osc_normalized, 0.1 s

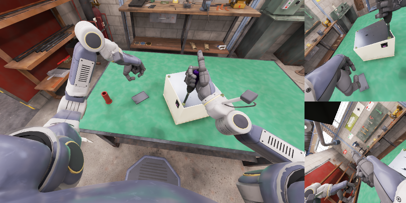R 418 -51 1147, 27 96 12, 94 -29 18, 0, tips 65 95 80, 22 35 63, 6 31 58, -11 28 52, -28 41 70. L 470 133 1040, -6 -6 -100, -73 68 0, 5, tips 17 -32 107, 18 -62 108, 6 -43 74, -10 -41 66, -21 -39 59. Base. Camera 105 9 1380, 57 7 -82, 13 -99 0

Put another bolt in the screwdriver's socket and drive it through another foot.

[0.001, 0.001, -0.004, 0.000, 0.000, 0.000, 1.00, 0.000, 0.000, 0.000, 0.000, 0.000, 0.000, 0.000, 0.000, 0.000, 0.000, 0.000, 0.000, 0.000, 0.000, 0.000, 0.000, 0.000, 0.000, 0.000, 0.000, 0.000, 0.89, 0.000, 0.000, 0.000, 0.000, 0.000, 0.000, 0.000, 0.000, 0.000, 0.000, 0.000, 0.000, 0.000, 0.000, 0.000, 0.000, 0.000, 0.000]
